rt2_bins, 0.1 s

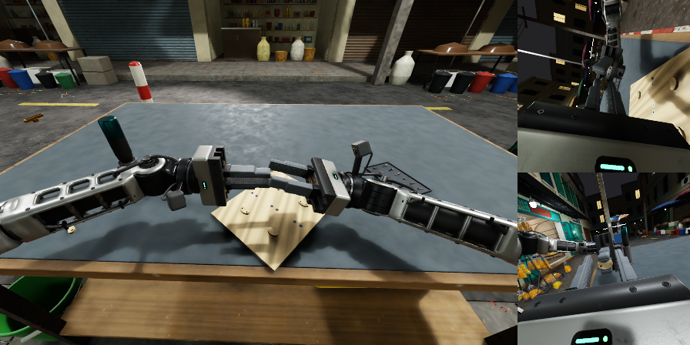R 414 -14 148, -2 97 26, 100 2 0, 41. L 413 8 137, 2 -100 0, 0 0 -100, 13. Base. Camera 127 4 368, 79 4 -61, 5 -100 0

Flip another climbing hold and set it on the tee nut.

0 128 126 128 128 128 128 161 128 131 129 128 128 128 255 128 128 128
